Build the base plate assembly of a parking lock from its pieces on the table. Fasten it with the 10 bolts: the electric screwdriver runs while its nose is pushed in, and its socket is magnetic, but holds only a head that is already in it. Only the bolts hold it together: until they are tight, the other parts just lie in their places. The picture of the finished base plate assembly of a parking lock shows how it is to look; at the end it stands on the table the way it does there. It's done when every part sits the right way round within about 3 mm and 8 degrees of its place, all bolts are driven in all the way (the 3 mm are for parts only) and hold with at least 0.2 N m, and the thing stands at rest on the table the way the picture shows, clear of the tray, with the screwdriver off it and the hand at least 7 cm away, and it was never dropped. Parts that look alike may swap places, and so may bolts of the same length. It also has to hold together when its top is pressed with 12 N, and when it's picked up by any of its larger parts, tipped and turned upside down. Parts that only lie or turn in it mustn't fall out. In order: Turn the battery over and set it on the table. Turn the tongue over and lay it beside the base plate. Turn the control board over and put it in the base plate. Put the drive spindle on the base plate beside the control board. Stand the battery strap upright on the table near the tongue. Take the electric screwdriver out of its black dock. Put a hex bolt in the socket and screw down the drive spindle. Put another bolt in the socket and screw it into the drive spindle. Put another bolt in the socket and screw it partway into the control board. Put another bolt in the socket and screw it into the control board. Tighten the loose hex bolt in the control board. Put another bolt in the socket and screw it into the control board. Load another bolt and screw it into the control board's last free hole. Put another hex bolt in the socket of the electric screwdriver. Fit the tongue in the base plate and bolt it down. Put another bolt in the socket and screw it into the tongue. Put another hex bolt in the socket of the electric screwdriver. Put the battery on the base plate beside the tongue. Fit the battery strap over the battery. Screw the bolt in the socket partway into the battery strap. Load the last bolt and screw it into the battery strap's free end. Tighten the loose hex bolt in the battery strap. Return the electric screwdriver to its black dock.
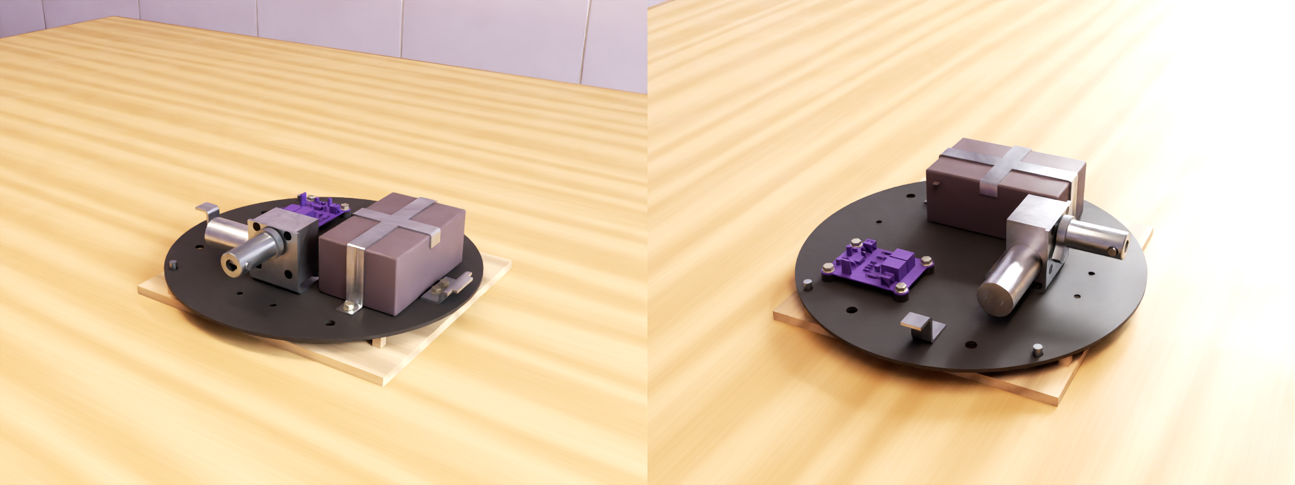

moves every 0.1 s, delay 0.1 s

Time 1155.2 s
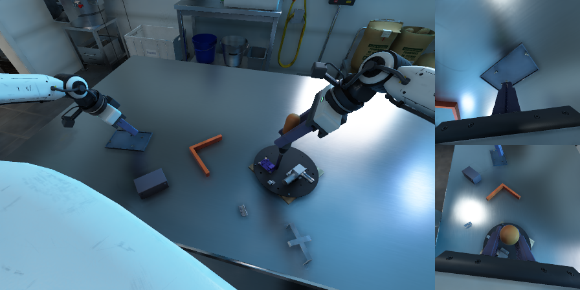C547 R543602351457587523546499589034e586534262 L421632387523592532421499561003e382534303 E533547

hold
hold
hold
hold
hold
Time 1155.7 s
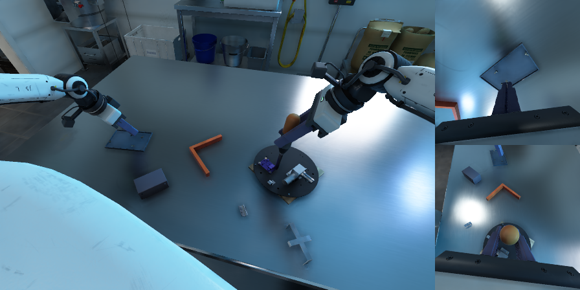C547 R543602351457587523546499589034e586534262 L421632387523592532421499561003e382534303 E533548

hold
hold
hold
hold
hold
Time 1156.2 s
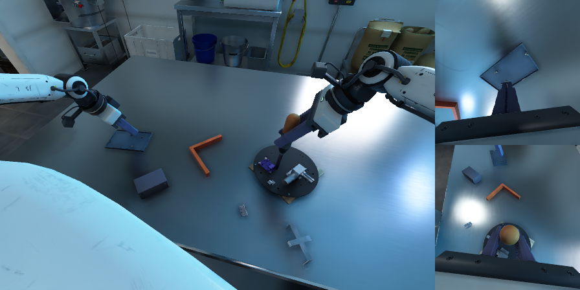C547 R543602351457587523546499589034e586534262 L421632387523592532421499561003e382534303 E533548

hold
hold
hold
hold
hold
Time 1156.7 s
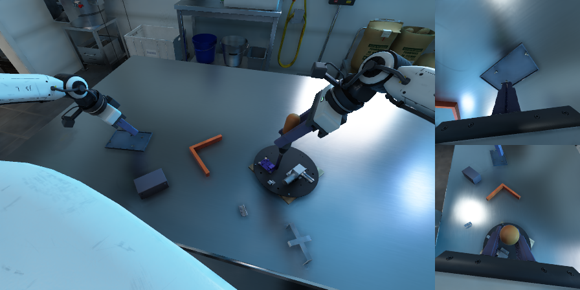C547 R543602351457587523546499589034e586534262 L421632387523592532421499561003e382534303 E533548

hold
hold
hold
hold
hold
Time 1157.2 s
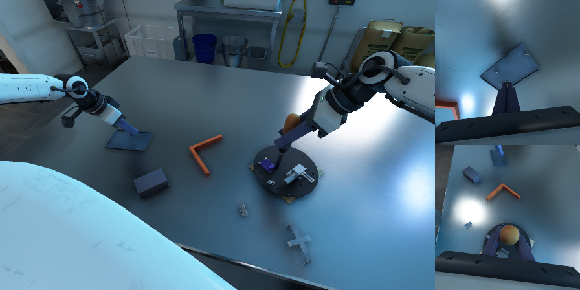C547 R543602351457587523546499589034e586534262 L421632387523592532421499561003e382534303 E533548

L500498500
L499495500
R499502500 L500490500500501500500
R499500500 L502485499500504500500
R500498500 L506484497501508501500
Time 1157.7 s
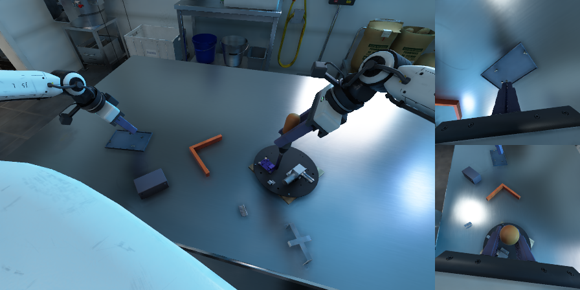C547 R543602351457587523546499589034e586534262 L421628386524592532422498562003e381533302 E533547

R500496500 L511487493502514502500
R500492500 L516491490503521503500
R501488500 L521495487504526504500
R501485500 L523499485505529504500
R502486499 L523501485506530503500
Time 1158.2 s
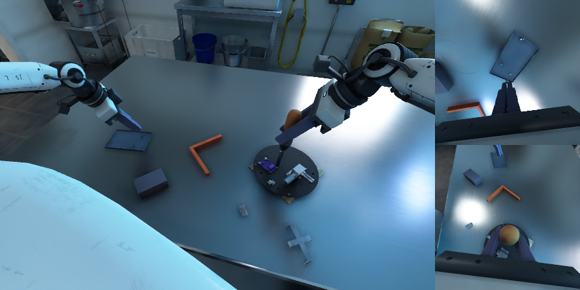C547 R543598351457587523546499589034e587532261 L430623380530592527455489589003e380531300 E533547

R501486499 L522501485506529502500
R500485499 L521501485506529502500
R500485500 L521501485507530502500
R500486501 L522500485508530501500
R499487499 L522499486508529501500
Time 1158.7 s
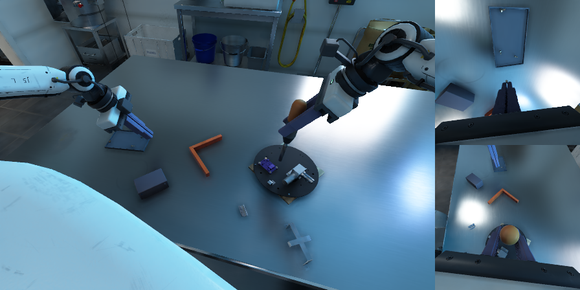C547 R543590350457587523546499589034e587528261 L442623373540590519511475596003e381532301 E533548

R498488497501500501500 L522500486509529501500
R498491494502500504500 L522500485509529500500
R499495490502500507500 L522499483509529499500
R500499486503500509500 L522498483510529498500
R500501482505500511500 L523498483511529498500
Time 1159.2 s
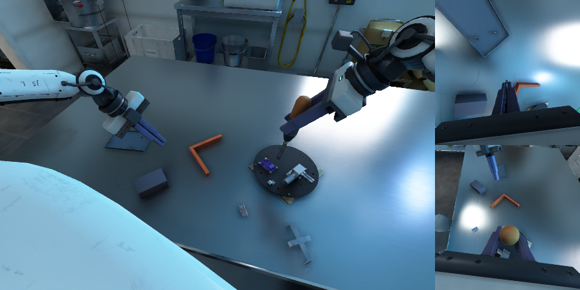C547 R542586347450583526547500588034e592527257 L454623365547588511555461574003e381533302 E533547

R501502479505500512500 L523499484511528498500
R501502479504500512500 L523499486511528497500
R500503480504499512500 L522499486512528497500
R499503479505499512500 L521500486512527496500
R499503478505500512500 L521500485513527495500
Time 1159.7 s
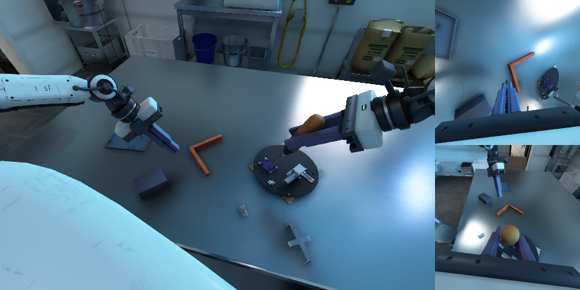C547 R542588336433567533546502589034e608536243 L467622357554584502581447525003e383536304 E533548

R500502478505500512500 L521499486513527495500
R500502478504500512500 L522499486513527495500
R500502477504499512500 L523499485514527494500
R500502478505499512500 L522499484515526493500
R501503479505500512500 L521498484515526493500
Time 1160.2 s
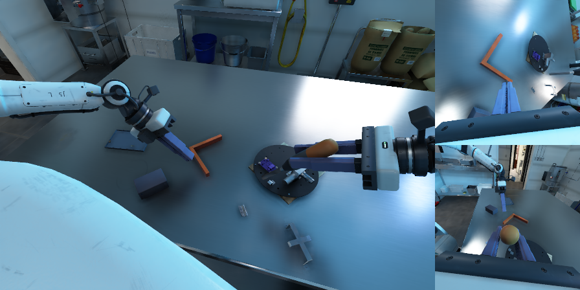C547 R542590324420546538546505589034e616549227 L480622349562579493573440467003e385541307 E533548

R501504480504500511500 L520498484515526493500
R500504483504499510500 L521499484515525492500
R497503487503499508500 L522499485515525492500
R496504493502500505500 L523500486515524491500e509510508
R495505498501500503500 L522499486516524490500
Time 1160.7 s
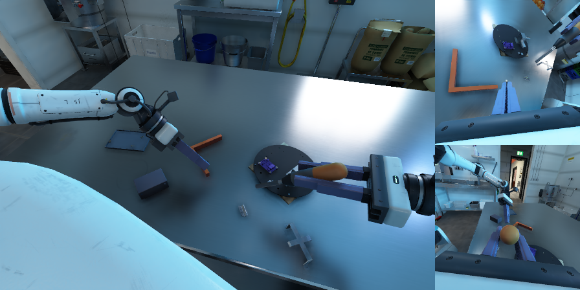C547 R542592315413528541545506589034e617563214 L494621339567572483532450419003e389547310 E533547

R493505501 L521498486517524490500
R492506502 L521498484517523490500
R493506502 L522498485517522489500
R495505502 L522500485517522488500
R497503501 L521502485516521489500
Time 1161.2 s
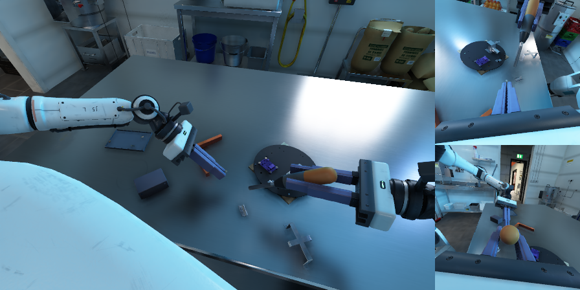C547 R538595315413526541544507589034e616565216 L505619331571566475489476404003e392552313 E533548

R498501501 L519505487514517490500
R499500500 L517510489511513492500
L514513492507508495500
L512514494503504498500
L510512496
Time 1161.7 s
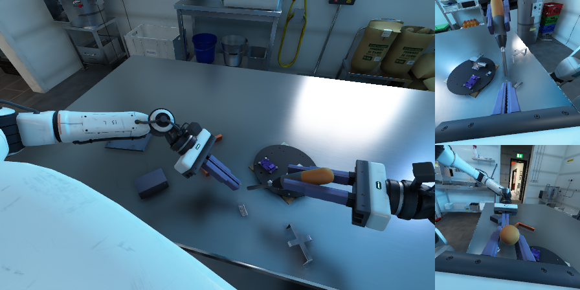C547 R538596316413527541544507589034e615565216 L515624325573561470462499407003e398561315 E533548

L507508497
L503504498
hold
L500500500
hold
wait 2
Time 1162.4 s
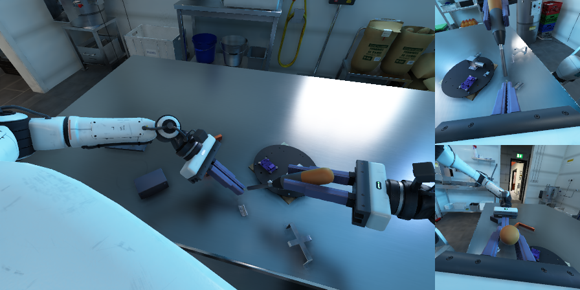C547 R538596316413527541544507589034e615565216 L517627324573561469462500408003e401564315 E533548

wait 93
R500501500
R500503500
R498505500
R497506501
R496505501
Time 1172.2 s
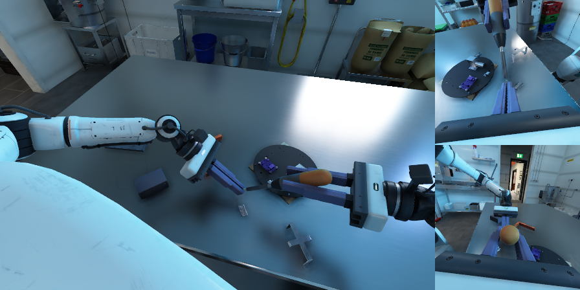C547 R537598316413526541544507589034e615567217 L517627324573561469462500408003e401564315 E533547

R495503501
R496504501 L501499500500500500509
R496505501
R496506500
R497505500
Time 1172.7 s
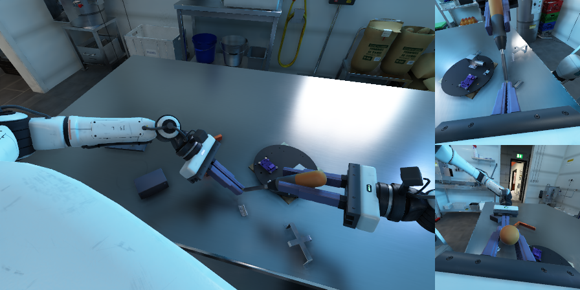C547 R536600316413526541544507589034e614568217 L517628324572562470462499408003e401564315 E533548

hold
R498504499
R498503499
hold
R500501499 L503496499500500498509
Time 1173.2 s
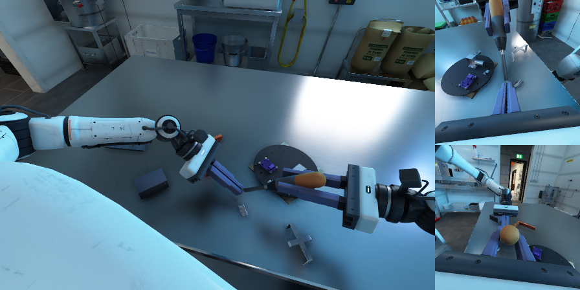C547 R536601316413526542545507589034e614568217 L517628324572562470462499408003e401564315 E533547

R501499498
R502494497
R504489498
R504489499
R503492499
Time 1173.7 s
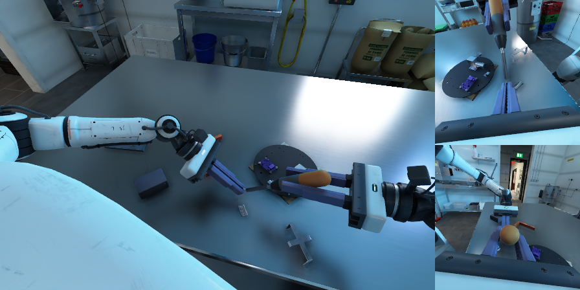C547 R537598316413527541544507589034e615566216 L517627324573561470462500408003e401564315 E533547

hold
hold
R500499500
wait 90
R500500500
R500502500
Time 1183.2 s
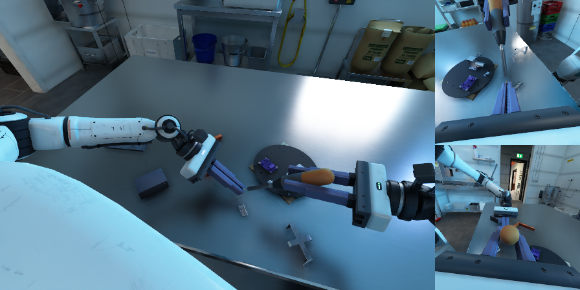C547 R538596315413527541544507589034e615565216 L517627324573561470462500408003e401564315 E533548

R499505501
R498506501
R497506501
R497505501
R497504501
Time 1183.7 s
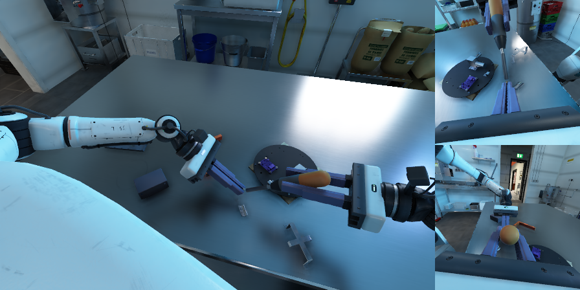C547 R537600316413526541544507589034e614567217 L517627324573561470462500408003e401564315 E533547

R498503501
R497504501
R497504501
R497503500
R497502500 L502497498500500499509
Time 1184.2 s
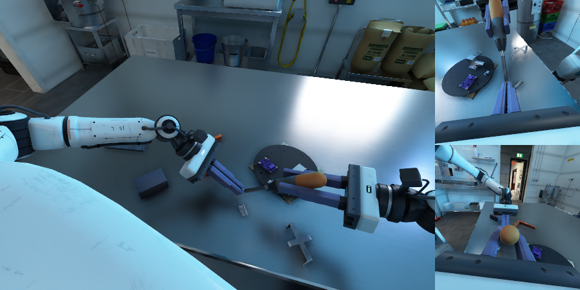C547 R536601316413527541544507589034e614568217 L517628324573562470462500408003e401564315 E533547

hold
hold
R499500500 L503498499
R500498499
R502495498
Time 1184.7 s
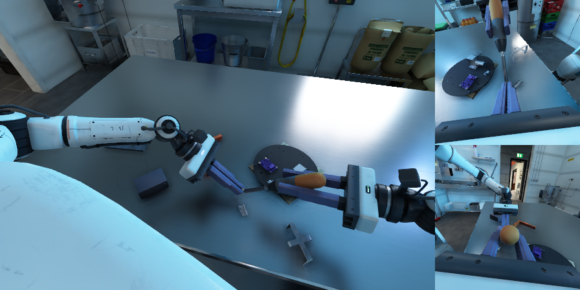C547 R536601316413527541544507589034e614568217 L517628324573562470462500407003e401564315 E533548

R503491497
R504489498
R503489499
R502492499
hold
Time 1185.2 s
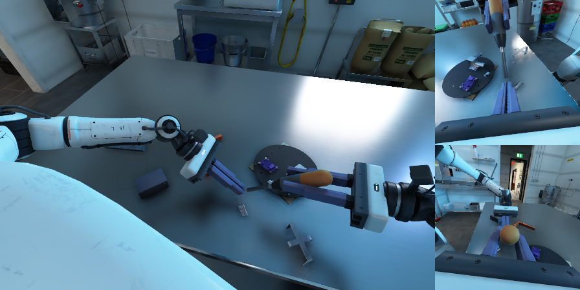C547 R538597315413527541544507589034e615565216 L517627324573561470462500408003e401564315 E533548

hold
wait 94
R499500500
R498501501
R496503501
R495504502
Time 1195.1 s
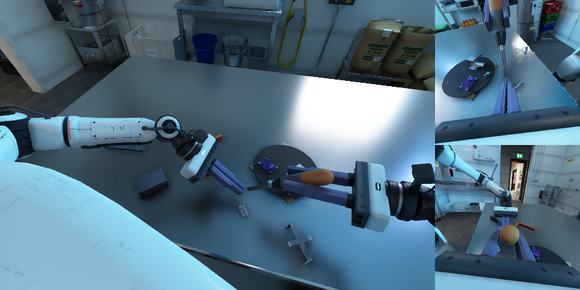C547 R537597316413527541544507589034e615566216 L517627324573561470462500408003e401564315 E533547

R494504502 L500499500
R495504503
R495504502
R494505501
R495505500
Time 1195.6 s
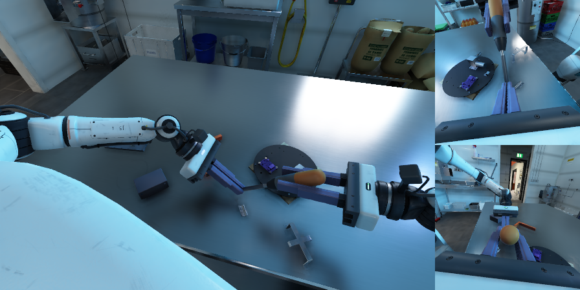C547 R535599317413527541544507589034e614567218 L517627324573561470462500408003e401564315 E533547

R495504500
R496503501
hold
hold
L504496498
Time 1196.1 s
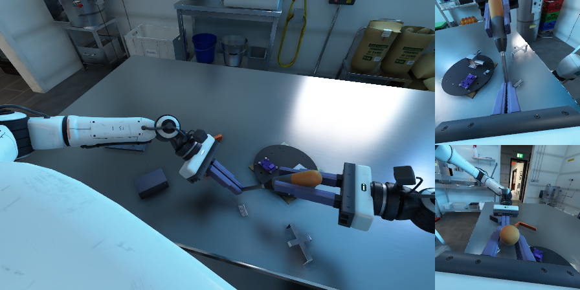C547 R534600317413526541544507589034e613568218 L516628324572562470462500408003e401564315 E533547

R499501499 L504497498
R500499499 L504495498500501498509
R501499498 L503496498
R502499498
hold
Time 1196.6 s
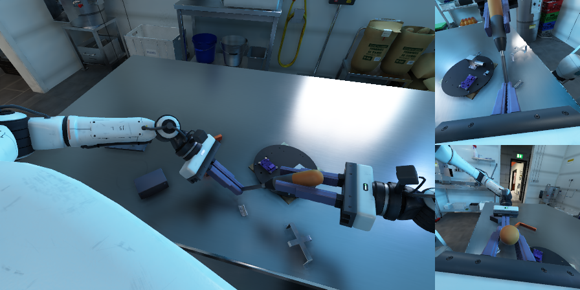C547 R534599317413526541544507589034e614568218 L517628324572562470461500408003e401564315 E533548

hold
L501498501
hold
hold
hold
hold
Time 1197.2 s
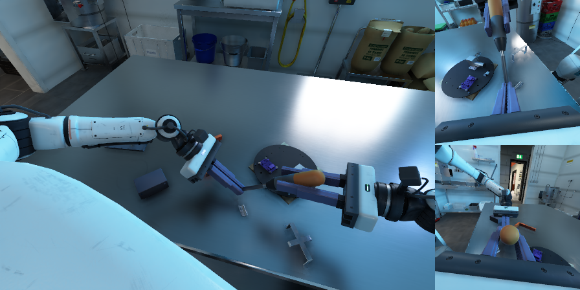C547 R535599317413526542545506589034e614568217 L517627324573562469461500408003e401564315 E533547

hold
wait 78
L501499499499500499514
L501499499499500499507
hold
L500499500
